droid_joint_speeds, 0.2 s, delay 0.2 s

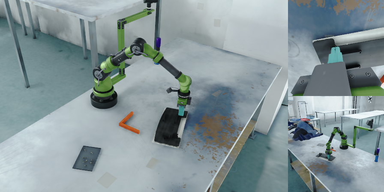R joints -11 43 9 84 -25 63 -14, 476 142 42, 0 0 -100, 33 -95 0, 0. Camera 996 -1009 1005, -47 68 -56, 81 58 3

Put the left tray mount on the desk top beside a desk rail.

[0.00, 0.01, 0.00, 0.00, 0.00, -0.01, 0.00, 1.00]
